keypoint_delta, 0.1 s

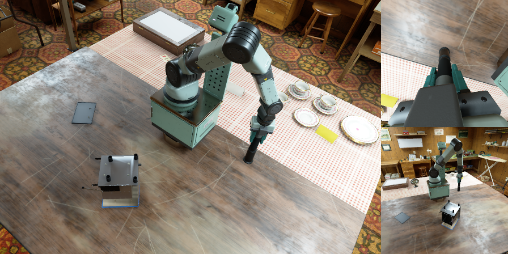R 398 1039 874, 0 100 0, -99 1 11, 35. Camera 1198, 8 75 66, 99 -10 0

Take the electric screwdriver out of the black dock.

R500499500464499504533499496
